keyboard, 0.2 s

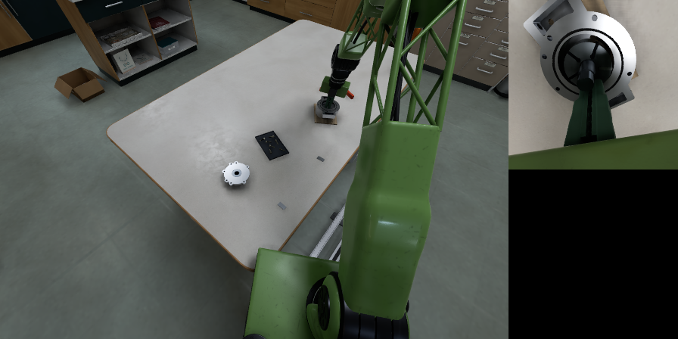R 350 667 829, -1 100 2, 90 1 -43, 2. Base. Head 10 55. Camera 724, 0 82 57, 100 0 0

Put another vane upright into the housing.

> f3 x2
